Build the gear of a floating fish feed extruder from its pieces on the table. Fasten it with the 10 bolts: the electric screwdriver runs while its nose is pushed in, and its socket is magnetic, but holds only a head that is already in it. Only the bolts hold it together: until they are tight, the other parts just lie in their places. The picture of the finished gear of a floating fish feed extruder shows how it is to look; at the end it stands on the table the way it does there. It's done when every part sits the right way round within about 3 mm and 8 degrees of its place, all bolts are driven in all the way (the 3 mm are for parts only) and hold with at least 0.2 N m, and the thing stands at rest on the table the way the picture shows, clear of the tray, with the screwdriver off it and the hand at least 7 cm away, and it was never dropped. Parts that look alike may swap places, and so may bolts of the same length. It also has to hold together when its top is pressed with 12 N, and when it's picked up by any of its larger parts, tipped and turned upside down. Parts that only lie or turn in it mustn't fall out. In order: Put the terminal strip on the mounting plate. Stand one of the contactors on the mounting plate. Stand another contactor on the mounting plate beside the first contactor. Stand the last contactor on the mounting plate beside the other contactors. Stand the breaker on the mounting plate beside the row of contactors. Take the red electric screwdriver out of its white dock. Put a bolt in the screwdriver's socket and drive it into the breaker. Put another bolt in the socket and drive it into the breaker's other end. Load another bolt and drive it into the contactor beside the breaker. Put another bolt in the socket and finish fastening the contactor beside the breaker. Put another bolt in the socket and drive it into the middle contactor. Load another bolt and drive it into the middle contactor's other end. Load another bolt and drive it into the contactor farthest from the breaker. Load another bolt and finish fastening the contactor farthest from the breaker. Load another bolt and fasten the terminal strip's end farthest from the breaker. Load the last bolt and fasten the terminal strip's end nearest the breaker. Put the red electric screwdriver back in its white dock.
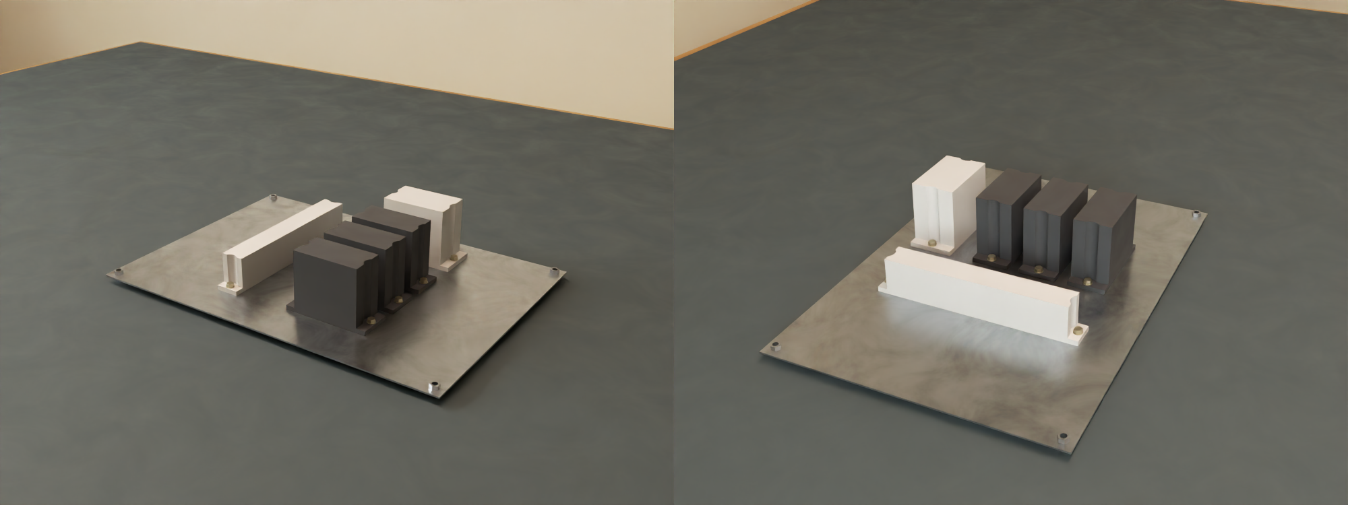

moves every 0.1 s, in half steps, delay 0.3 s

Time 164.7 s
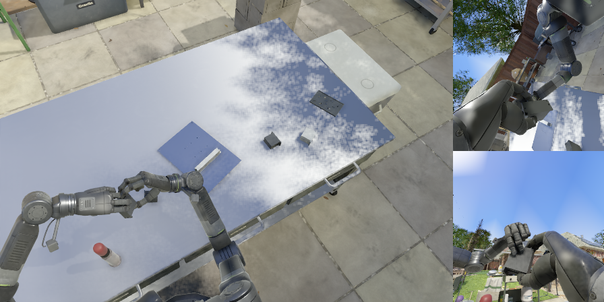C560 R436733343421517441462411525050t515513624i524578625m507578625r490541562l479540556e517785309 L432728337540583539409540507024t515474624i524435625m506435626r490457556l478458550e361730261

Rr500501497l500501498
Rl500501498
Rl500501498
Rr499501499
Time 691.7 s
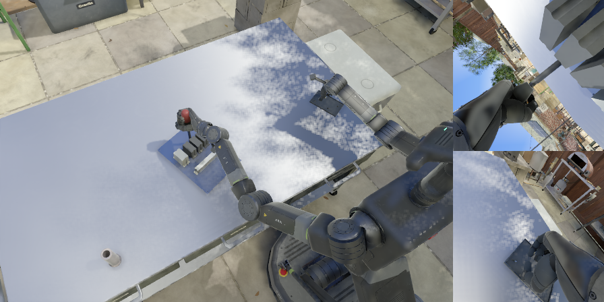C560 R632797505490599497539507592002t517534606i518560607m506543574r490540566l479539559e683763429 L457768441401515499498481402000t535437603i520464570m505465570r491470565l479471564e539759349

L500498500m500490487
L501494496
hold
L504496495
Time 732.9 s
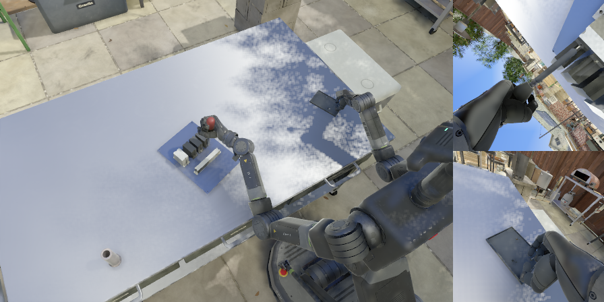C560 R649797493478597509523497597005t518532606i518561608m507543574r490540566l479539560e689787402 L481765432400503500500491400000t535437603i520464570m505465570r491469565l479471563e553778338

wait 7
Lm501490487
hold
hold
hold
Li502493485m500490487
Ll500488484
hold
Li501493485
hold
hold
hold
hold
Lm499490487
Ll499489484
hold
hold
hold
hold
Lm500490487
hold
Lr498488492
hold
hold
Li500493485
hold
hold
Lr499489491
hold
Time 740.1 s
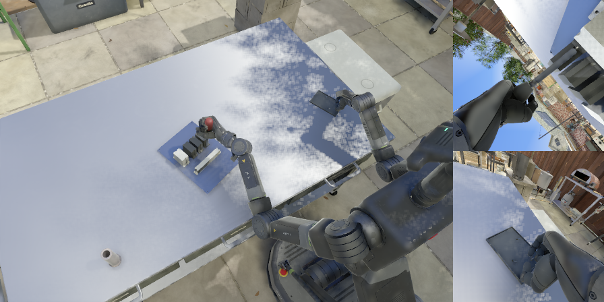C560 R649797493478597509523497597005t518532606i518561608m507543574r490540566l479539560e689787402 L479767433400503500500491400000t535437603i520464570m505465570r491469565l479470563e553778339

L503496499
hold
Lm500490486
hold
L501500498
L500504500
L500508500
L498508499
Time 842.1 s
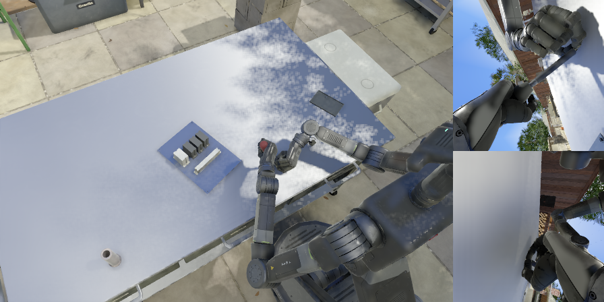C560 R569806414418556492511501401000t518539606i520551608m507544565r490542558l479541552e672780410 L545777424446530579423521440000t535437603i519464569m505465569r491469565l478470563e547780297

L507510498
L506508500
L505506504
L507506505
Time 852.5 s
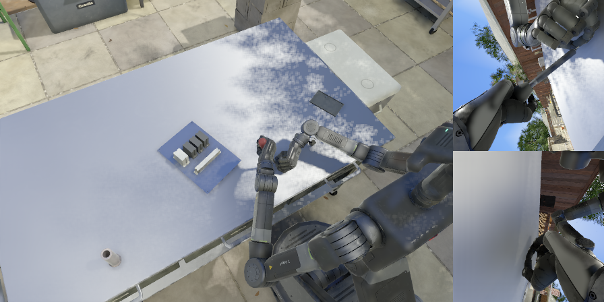C560 R569806414418556492511501401000t518540606i520551607m507545563r490543556l478542551e672780410 L543771424446530579423521440000t535437603i520464569m506465569r491469565l479470563e545779297

R549432536487520495500t500495501i499506501m500499504r500500502 L426454523486456521500
R549422553479530495500i499503500m500500502r500500502l500500502 L421464525485448524500l499489484
R549422566473536493500t500497500r500500502 L416470528483446526500
R553436572470542489500r500500502 L416470528483444526500
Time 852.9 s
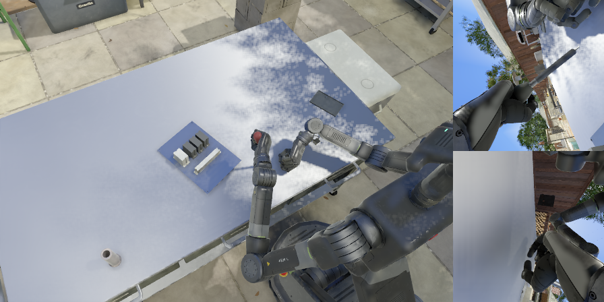C560 R574802416418557493508500400001t518535607i519559608m507543572r490541562l479539557e676780411 L534761425436529572429515431000t535437603i520464569m506465569r491469565l479470563e543778304

R555454579466546488500 L415470530483444526500
R561476581466548488500r500499501 L416472528483444526500
R561488581465550490500r500499501 L417478526483446526500
R563494581466550488500 L425496520486454523500
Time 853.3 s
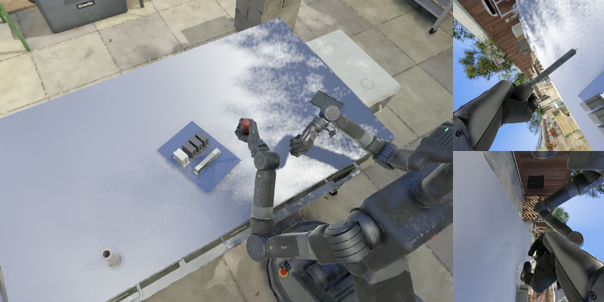C560 R584788429421561503484483403005t517533607i518562608m507543574r490541565l479539559e686779414 L516755429412522542457496410000t535437603i520464569m506465569r491469565l478470562e548780322

R562496583466550488500e552494503 L446528509490468516500i501493487
R559496584466550488500 L469556498495484509500
R558496584466550488500 L484570490
R556494581466548488500 L491560490l500489484
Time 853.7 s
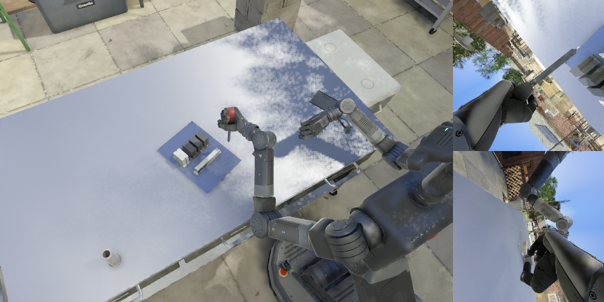C560 R596785445429569512452464420005t518532607i518562608m507543574r490540566l479539559e696779414 L499750433401508506493482402000t535437603i520464569m506465569r491469565l478470562e552776340

R558494584466550488500 L494538492
R559496584466550488500 L499514496
R559496584466550488500
R561496587467550486500 L501498498
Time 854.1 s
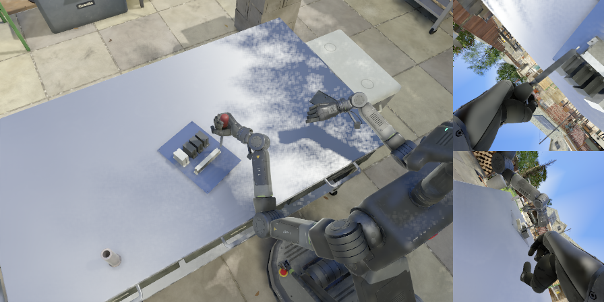C560 R608785462440578516426454451005t518532607i518562608m507543574r490540566l479539559e704777415 L495762432400504498501480402000t535437603i520464569m506465569r491469565l478470562e554779338

R559496586467550486500
R559496586466550488500 Lm499489490
R559496584466550488500
R559498584466550488500
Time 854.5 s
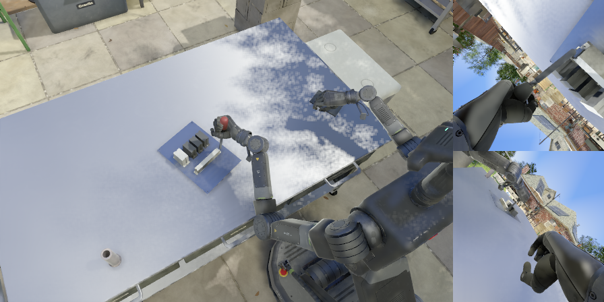C560 R621785479453587515412453491005t518532607i518562608m507543574r490540566l479539559e710773418 L495764431400504499501480402000t535437603i520464569m506465569r491469565l479470562e554779337

R559504584467548486500
R558518584469548487500
R554538580470544488500
R550552570474540489500
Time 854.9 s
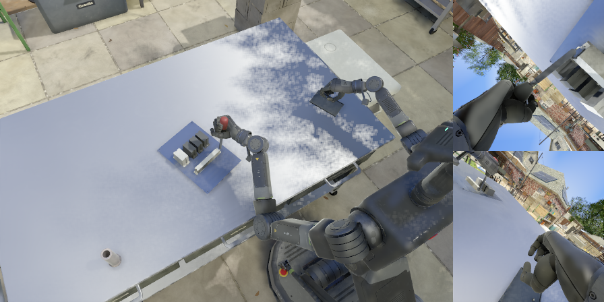C560 R633785496464593507412464531005t518532607i518562608m507543574r490540566l479539559e711767423 L494764432400504499501479402000t535437603i520464569m505465569r491469565l479470562e554779337

R538552554480532491500
R526540535487522493500
R512520515
R503504503
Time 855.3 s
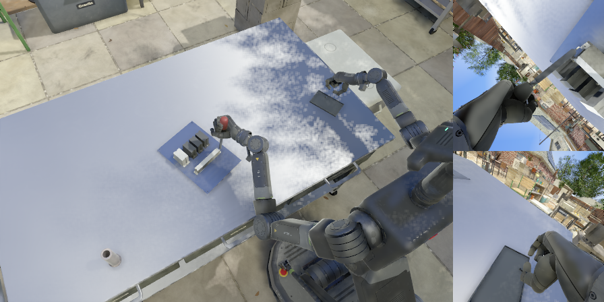C560 R645793512472596496425481563005t518532607i518562608m507543574r490540566l479539559e707761429 L494764432400504499501479402000t535437603i520464569m505465569r491469565l479470562e554779337

Lm500488490
Lr498489491
R499498497500500500500
hold
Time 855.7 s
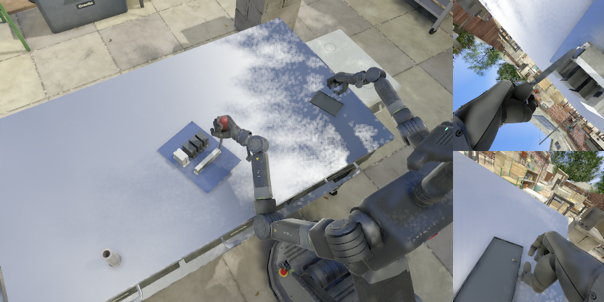C560 R648798517474596493431486571005t518532607i518562608m507543574r490540566l479539559e704759431 L494764432400504499501480402000t535437603i520464569m505465569r491469565l479470562e554779337

hold
hold
Ll499489485
hold
Lr499489491
hold
hold
hold
Lm500489490
hold
hold
hold
Lr499490490l500489484
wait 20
Lm499489490
hold
hold
hold
hold
hold
hold
hold
Lm500489489
L499498496
L498502495
L496504492
L494504492l499489485
L496502494501500498500
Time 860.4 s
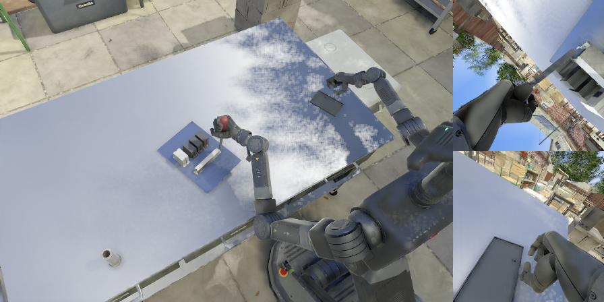C560 R648798517474596493431486571005t518532607i518562608m507543574r490540566l479539559e704759431 L494764431400504499501479402000t535437603i520464569m505465569r491469565l478470562e554779337

L499502497r498489491
L501502498
L501502498m500489490
hold
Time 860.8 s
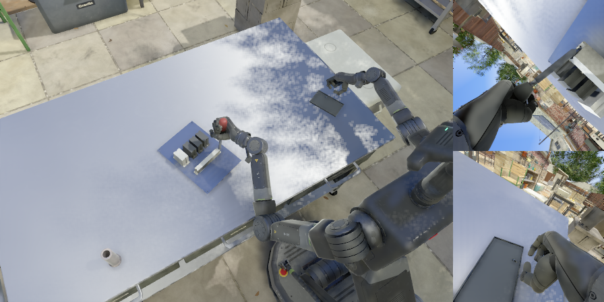C560 R648798517474596493431486571005t518532607i518562608m507543574r490540566l479539559e704759431 L494766431400504498501480402000t535437603i520464569m505465569r491469565l478470562e554780336

L501500498
hold
L498500499
L496500499r499489491
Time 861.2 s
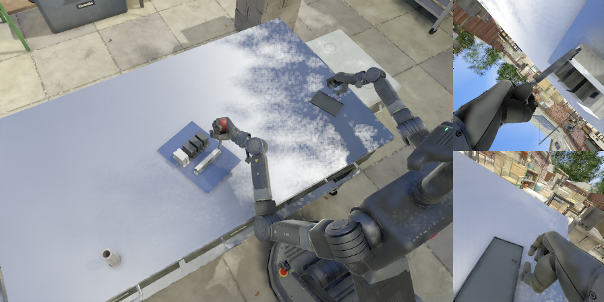C560 R648798517474596493431486571005t518532607i518562608m507543574r490540566l479539559e704759431 L494766431400504499501480402000t535437603i520464569m506465569r491469565l478470562e554780336

L498500495
Ll500489484
L502500494
L503500497
L502500501
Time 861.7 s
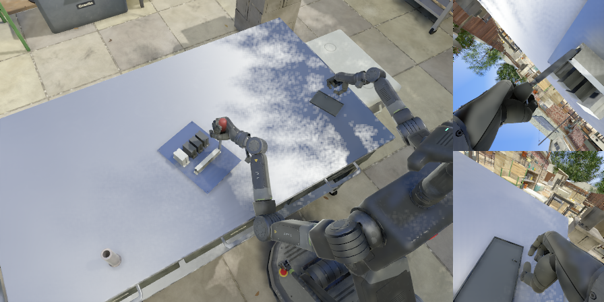C560 R648798517474596493431486571005t518532607i518562608m507543574r490540566l479539559e704759431 L493767431400505499500479402000t535437603i520464569m506465569r491469565l478470562e554780336

L499500504r499490490
L497500503
L496500499
L496500494
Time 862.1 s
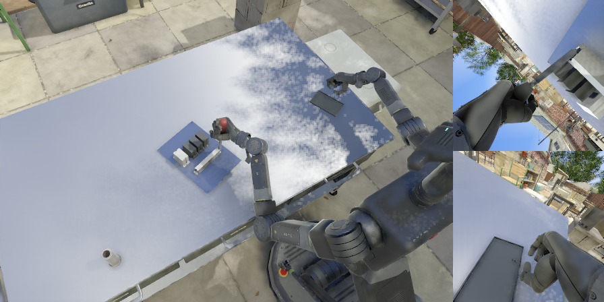C560 R648798517474596493431486571005t518532607i518562608m507543574r490540566l479539559e704759431 L494767431400505498501480402000t535437603i520464569m506465569r491469565l478470562e554780336

L496500492m499489490
L501500492
L503500492
L504500495
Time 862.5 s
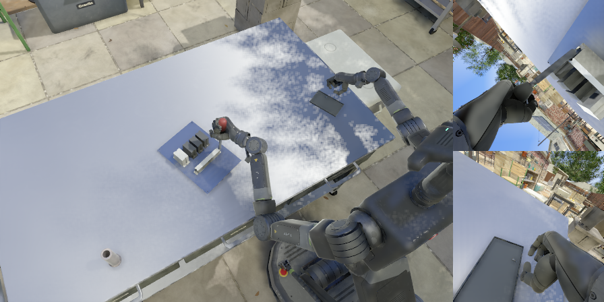C560 R648798517474596493431486571005t518532607i518562608m507543574r490540566l479539559e704759431 L493767431400505499500479402000t535437603i520464569m506465569r491469565l478470562e554780336

L503500499
L502502501
L500502500
hold
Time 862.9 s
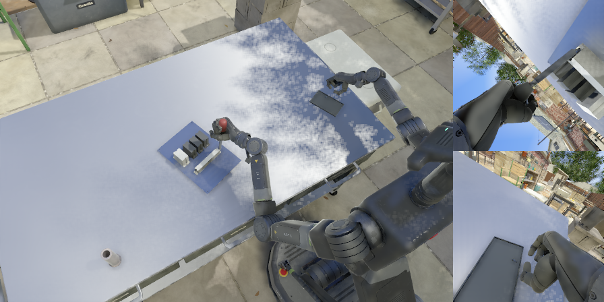C560 R648798517474596493431486571005t518532607i518562608m507543574r490540566l479539559e704759431 L494767430400505498501480402000t535437603i520464569m505465569r491469565l478470562e554780336

hold
hold
hold
Lm500489490
hold
hold
hold
hold
hold
hold
hold
Lr499489491
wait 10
Lm500488490
hold
hold
hold
hold
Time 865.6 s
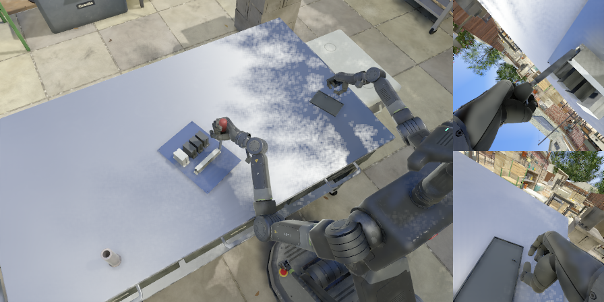C560 R648798517474596493431486571005t518532607i518562608m507543574r490540566l479539559e704759431 L494767431400505499500480402000t535437603i520464569m506465569r491469565l479470562e554780336

Lr499490490
hold
Ll500489485
hold
Li501493487
Lm500489490
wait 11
Ll499489485
hold
hold
hold
L499500497
L497496497
L497494497r498489491
L497496497
L497498497
hold
L499500497
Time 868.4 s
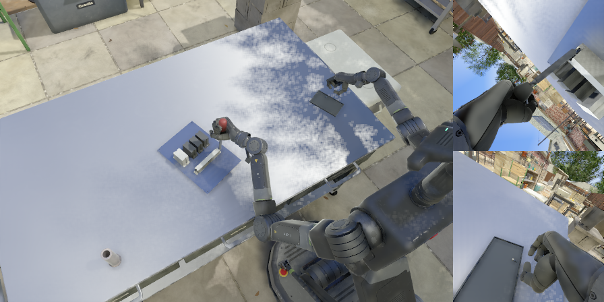C560 R648798517474596493431486571005t518532607i518562608m507543574r490540566l479539559e704759431 L493767431400505498500479402000t535437603i520464569m506465569r491469565l478470562e554780336

L500500500
Ll500489484
L501502498r499490490
L499500496
L498500495
L495500496
hold
L498500499
